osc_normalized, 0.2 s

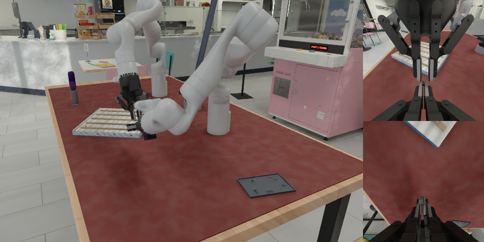R 434 326 144, 0 42 -91, -100 0 0, 12. L 436 359 106, 1 -91 -42, -100 -1 0, 2. Camera 730 1251 489, -44 -82 -36, -88 47 0

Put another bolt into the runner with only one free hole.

[0.006, 0.009, -0.013, 0.007, -0.004, 0.000, 0.71, 0.000, 0.000, 0.000, 0.000, 0.000, 0.000, 1.00]
